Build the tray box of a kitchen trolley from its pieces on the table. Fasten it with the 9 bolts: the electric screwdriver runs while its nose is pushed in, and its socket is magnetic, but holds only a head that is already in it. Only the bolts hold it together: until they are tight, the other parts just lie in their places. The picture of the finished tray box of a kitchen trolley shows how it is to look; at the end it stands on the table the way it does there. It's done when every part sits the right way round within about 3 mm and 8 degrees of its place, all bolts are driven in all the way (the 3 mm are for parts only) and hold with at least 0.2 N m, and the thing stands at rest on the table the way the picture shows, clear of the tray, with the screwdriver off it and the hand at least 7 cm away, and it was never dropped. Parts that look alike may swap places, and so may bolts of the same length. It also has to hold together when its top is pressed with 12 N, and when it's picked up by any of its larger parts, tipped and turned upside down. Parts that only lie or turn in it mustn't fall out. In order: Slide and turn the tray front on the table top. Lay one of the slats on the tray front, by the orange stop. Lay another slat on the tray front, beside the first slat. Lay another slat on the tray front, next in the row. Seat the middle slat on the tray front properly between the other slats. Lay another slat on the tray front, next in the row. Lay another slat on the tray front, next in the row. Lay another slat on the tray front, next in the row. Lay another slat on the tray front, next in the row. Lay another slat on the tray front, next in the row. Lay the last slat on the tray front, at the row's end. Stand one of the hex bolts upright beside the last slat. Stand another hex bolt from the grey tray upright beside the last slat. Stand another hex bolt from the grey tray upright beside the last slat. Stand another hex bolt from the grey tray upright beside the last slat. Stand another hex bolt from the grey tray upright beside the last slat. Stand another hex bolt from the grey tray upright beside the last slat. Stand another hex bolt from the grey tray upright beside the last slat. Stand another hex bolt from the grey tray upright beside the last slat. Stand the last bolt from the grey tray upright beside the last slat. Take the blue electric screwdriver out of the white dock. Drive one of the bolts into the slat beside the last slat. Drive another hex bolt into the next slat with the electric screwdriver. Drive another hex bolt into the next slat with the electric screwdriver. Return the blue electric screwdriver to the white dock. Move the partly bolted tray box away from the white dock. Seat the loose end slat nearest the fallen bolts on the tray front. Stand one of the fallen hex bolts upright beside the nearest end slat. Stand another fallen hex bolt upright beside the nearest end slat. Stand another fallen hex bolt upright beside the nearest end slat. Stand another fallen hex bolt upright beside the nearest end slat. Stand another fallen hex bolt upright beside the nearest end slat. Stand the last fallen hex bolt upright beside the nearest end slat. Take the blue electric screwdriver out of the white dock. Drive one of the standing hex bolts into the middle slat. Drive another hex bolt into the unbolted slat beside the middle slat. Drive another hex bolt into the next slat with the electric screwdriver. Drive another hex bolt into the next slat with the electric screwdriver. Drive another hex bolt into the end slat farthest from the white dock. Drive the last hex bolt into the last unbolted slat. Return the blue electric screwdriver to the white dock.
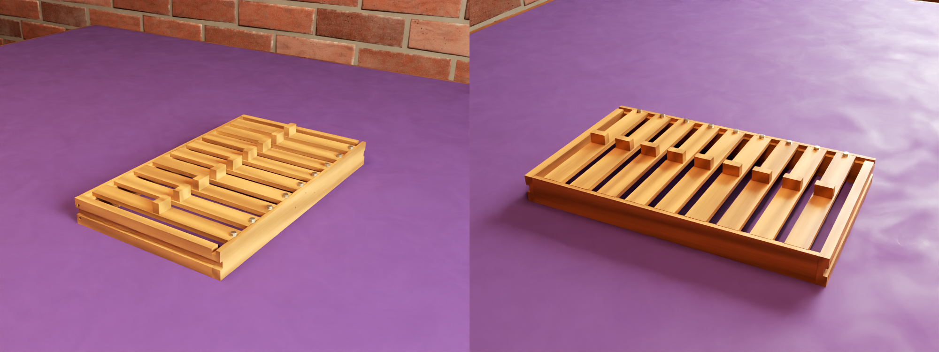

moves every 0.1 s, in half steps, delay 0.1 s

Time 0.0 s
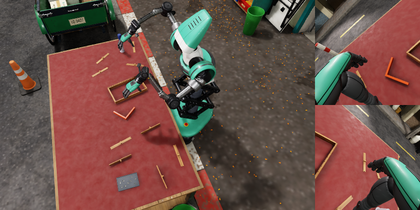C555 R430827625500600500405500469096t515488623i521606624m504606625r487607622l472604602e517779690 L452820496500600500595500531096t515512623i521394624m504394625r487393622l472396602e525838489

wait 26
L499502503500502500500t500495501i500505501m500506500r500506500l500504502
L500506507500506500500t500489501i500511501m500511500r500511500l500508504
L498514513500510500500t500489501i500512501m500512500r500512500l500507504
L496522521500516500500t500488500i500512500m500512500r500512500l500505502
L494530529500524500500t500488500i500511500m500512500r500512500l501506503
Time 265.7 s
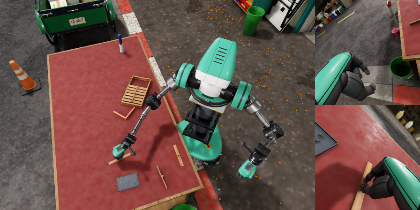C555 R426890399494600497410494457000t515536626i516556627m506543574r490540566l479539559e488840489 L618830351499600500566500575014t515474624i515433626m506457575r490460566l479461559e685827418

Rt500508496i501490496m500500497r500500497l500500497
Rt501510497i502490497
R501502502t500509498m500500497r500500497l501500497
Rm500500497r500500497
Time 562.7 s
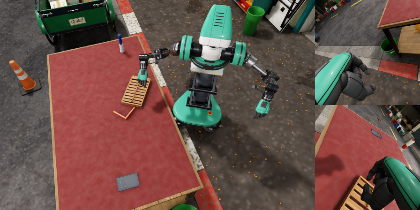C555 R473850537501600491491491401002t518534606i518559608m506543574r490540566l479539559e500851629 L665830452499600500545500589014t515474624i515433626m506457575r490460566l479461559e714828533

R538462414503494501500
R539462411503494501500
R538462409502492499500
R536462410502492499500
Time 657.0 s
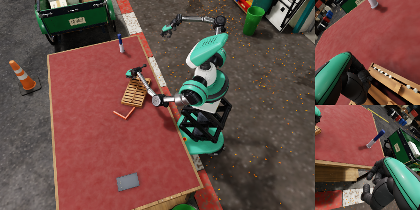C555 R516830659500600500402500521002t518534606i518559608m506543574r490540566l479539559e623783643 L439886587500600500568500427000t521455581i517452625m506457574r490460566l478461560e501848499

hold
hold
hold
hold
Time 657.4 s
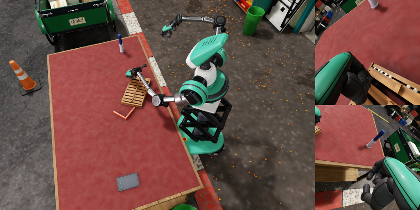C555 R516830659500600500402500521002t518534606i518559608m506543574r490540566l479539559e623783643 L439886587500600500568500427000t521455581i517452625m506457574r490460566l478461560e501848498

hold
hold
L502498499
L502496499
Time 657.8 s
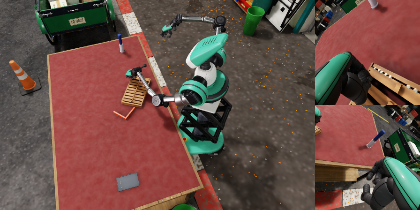C555 R516830659500600500402500521002t518534606i518559608m506543574r490540566l479539559e623783643 L439886587500600500568500427000t521455581i517452625m506457574r490460566l478461560e501848498

L499494498
L499486498
L500476500
L500454500
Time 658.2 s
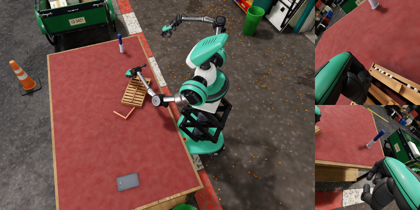C555 R516830659500600500402500521002t518534606i518559608m506543574r490540566l479539559e623783643 L439884587500600500568500427000t521455581i517452625m506457574r490460566l478461560e501848498

L500440500
L501442502e485478502
L501458502
L500478500
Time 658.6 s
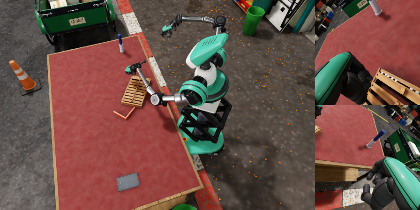C555 R516830659500600500402500521002t518534606i518559608m506543574r490540566l479539559e623783643 L439872587500600500568500427000t521455581i517452625m506457574r490460566l478461560e498844499

hold
hold
hold
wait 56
B495504500
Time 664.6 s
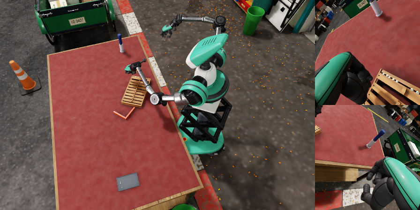C555 R516830659500600500402500521002t518534606i518559608m506543574r490540566l479539559e623783643 L439871587500600500568500427000t521455581i517452625m506457574r490460566l478461560e498843499

B487512501
B481519502
B481519502
B487513501
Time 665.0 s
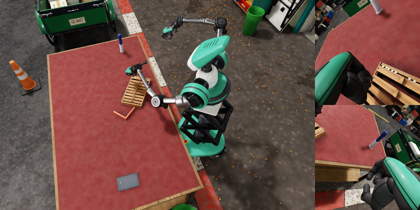C555 R518830651500600500402500521002t518534606i518559608m506543574r490540566l479539559e625783637 L442871579500600500569500427000t521455581i517452625m506457574r490460566l478461560e500843492

hold
hold
hold
hold
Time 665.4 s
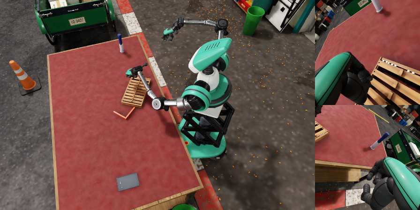C555 R518830649500600500402500521002t518534606i518559608m506543574r490540566l479539559e626783633 L442871577500600500569500427000t521455581i517452625m506457574r490460566l478461560e501843488

hold
hold
hold
hold
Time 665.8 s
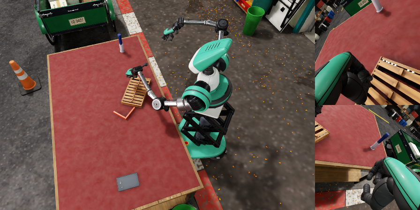C555 R519829647500600500402500521002t518534606i518559608m506543574r490540566l479539559e626783633 L443870575500600500569500427000t521455581i517452625m506457574r490460566l478461560e501843488

hold
hold
hold
Lt499500505i499494502
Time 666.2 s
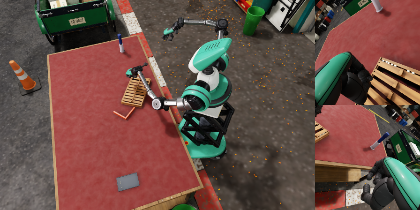C555 R519830648500600500402500521002t518534606i518559608m506543574r490540566l479539559e626783633 L442871576500600500569500427000t521455581i517452625m506457574r490460566l478461560e501843488

Lt499506524i498477504
Lt496527541i498460503
Lt495551535i499453497l501500500
Lt496546517
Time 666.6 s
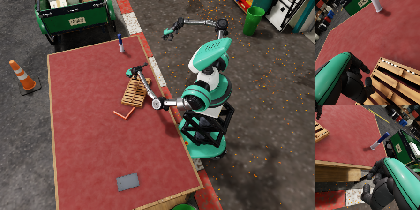C555 R519830648500600500402500521002t518534606i518559608m506543574r490540566l479539559e626783633 L442871576500600500569500427017t518471616i515420629m506457574r490460566l478461560e501843488

Lt498530501i500483496
hold
Lt499505499i500494498
Lt500502499
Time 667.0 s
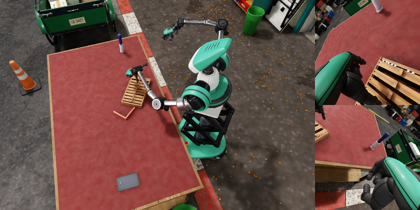C555 R519830648500600500402500521002t518534606i518559608m506543574r490540566l479539559e626783633 L442871576500600500569500427069t515511623i515396624m506457574r490460566l478461560e501843488

L501500497t500493501i500503501
L499500487500498500500t500487501i500509501
L498500473500494500500t500486501i500512501
L497502451500490500500i500509500
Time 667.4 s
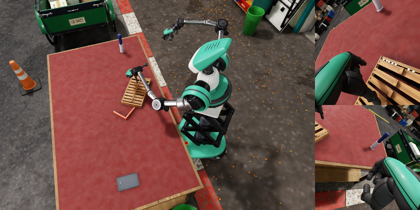C555 R519830648500600500402500521002t518534606i518559608m506543574r490540566l479539559e626783633 L442871574500600500570500428058t515503624i515404626m506457574r490460566l478461560e501844487

L497502430500488500500i500505498
L496504410500484500500t500499497i500507489
L498504400500482500500t500495493i500511483
L497504395500480500500t501489485i501510484
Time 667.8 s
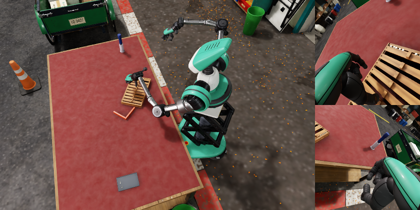C555 R519830648500600500402500521002t518534606i518559608m506543574r490540566l479539559e626783633 L442872558499600500577501436044t515495623i515416620m506457574r490460566l478461560e502849475

L497506395500480500500t501490485i502509492
L497506395499480498500t501490489i502510498
L495504395499482498500t501489495i502511500
L495504395499482498500t501491498i501512500
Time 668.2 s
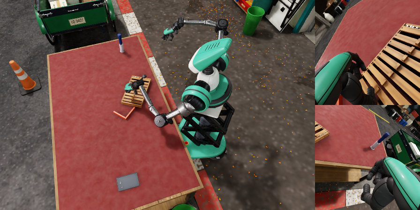C555 R519830648500600500402500521002t518534606i518559608m506543574r490540566l479539559e626783633 L441873535499600501585501448023t517482607i517430608m506457574r490460566l478461560e505854457

L495506395500480500500t501491500i500505500
L496506396500480500500t500494500i500505500e526492421
L496506396499480498500t500494500
L496504396499480498500t500499500i500502499
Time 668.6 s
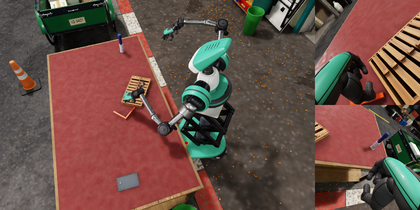C555 R519830648500600500402500521002t518534606i518559608m506543574r490540566l479539559e626783633 L440874513499600501592501461008t517471607i518438608m506457574r490460566l478461560e511854440

L497504398500482500500t500501499i501505498m500499499r500500499l500499499
L499504399498482501500t500498498i501507497m500500497r500500497l501500497
L499504399498480501500t500495497i501508497m500500497l501499497
L497506398500480500500t501494498i501505498m500500497r500500497
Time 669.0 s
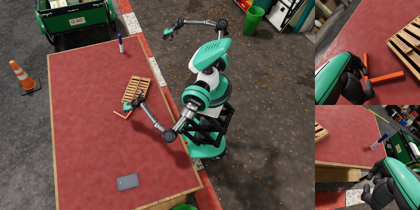C555 R519829648500600500402500521002t518534606i518559608m506543574r490540566l479539559e626783633 L440875490498600501597502475003t517468605i519444606m506457572r490459564l479461558e519850425

L497506395499480498500t501495499i500502499m500500497r500500497l501500498
L496504394499480498500t500500502i499493503m500500502r500500502l500501502
L496504396500480500500m500501504r500499503
L496504396498480501500l500500502
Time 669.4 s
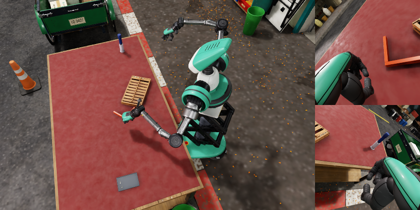C555 R519830648500600500402500521002t518534606i518559608m506543574r490540566l479539559e626783633 L439876468499600501599502490000t518464605i519444606m506457571r490460563l479461557e528845413

L496506396497480499500t500501501m500500502r500500502l500500502
L497506395499480498500m500499501
L497506395500482500500m500499501l500500501
L497508395498480501500
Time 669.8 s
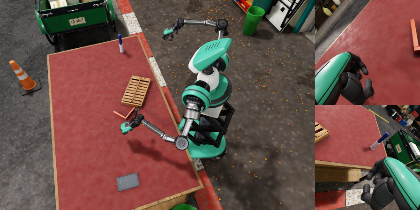C555 R519830648500600500402500521002t518534606i518559608m506543574r490540566l479539559e626783633 L438877445498600501600502504002t518466606i518440608m506457574r490459566l479461560e538846409

L496508396498480501500
L497506398497480499500
L498506397497480499500
L497504398498480501500
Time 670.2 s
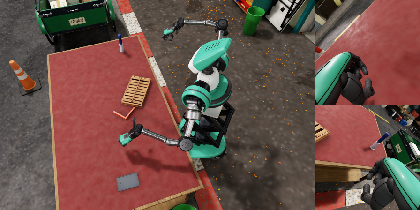C555 R519830648500600500402500521002t518534606i518559608m506543574r490540566l479539559e626783633 L437879422498600500598502519002t518466606i518440608m506457574r490459566l479461560e544848408

L495504399500480500500
L496504396500480500500e500490493
L496504396498480501500
L497506398498482501500
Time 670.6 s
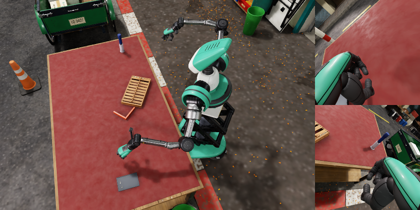C555 R519830648500600500402500521002t518534606i518559608m506543574r490540566l479539559e626783633 L437880400498600500594502533002t518466606i518440608m506457574r490459566l479461560e545847408

L497504398498480501500
L497504395498480501500
L496504396498480501500
L496504396498480501500
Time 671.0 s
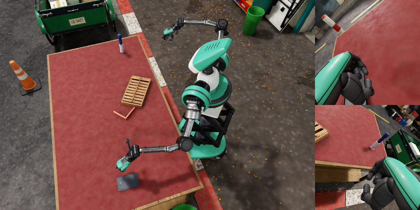C555 R519830648500600500402500521002t518534606i518559608m506543574r490540566l479539559e626783633 L436881377498600500589502546002t518466606i518440608m506457574r490459566l479461560e542845407

L497504398498480501500
L496502410497482502500
L495502427497486502500
L496502449498490501500
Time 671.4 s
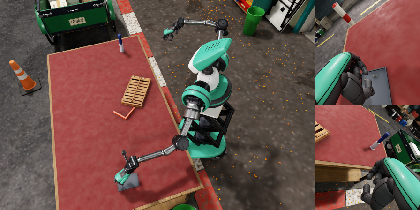C555 R519829648500600500402500521002t518534606i518559608m506543574r490540566l479539559e626783633 L435882357497600499581503558002t518466606i518440608m506457574r490459566l479461560e535839406

L497500467497494499500
L498500485
hold
hold
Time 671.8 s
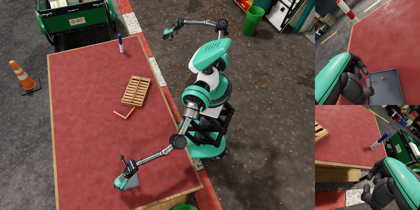C555 R519830648500600500402500521002t518534606i518559608m506543574r490540566l479539559e626783633 L435883351498600498579503561002t518466606i518440608m506457574r490459566l479461560e531835406

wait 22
Lt500501500i500499500
L498508504
L493520511
L488536519501498502500e494504506
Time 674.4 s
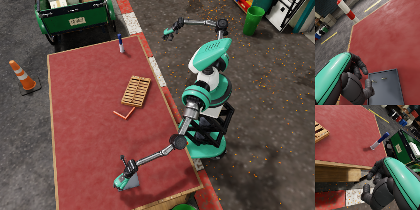C555 R519830648500600500402500521002t518534606i518559608m506543574r490540566l479539559e626783633 L435883351498600498579503561003t518466606i518439608m506457574r490459566l479461560e531836406

L485544522
L488540516
L493534511
L496520505
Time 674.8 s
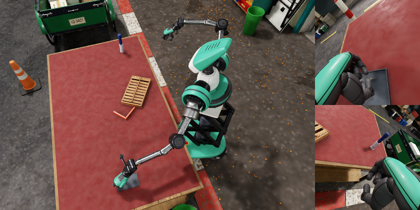C555 R519830648500600500402500521002t518534606i518559608m506543574r490540566l479539559e626783633 L432892355497600498579503562003t518466606i518439608m506457574r490459566l479461560e529837408

L499512503
hold
hold
hold
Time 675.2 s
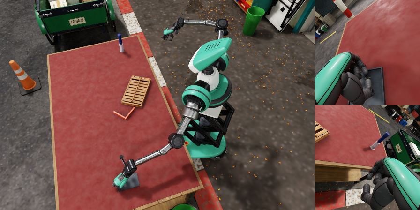C555 R519830648500600500402500521002t518534606i518559608m506543574r490540566l479539559e626783633 L431895356497600498579504562003t518466606i518439608m506457574r490459566l479461560e528838409

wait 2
L502500499
L502502499
L500504500
L500504500
L500500500
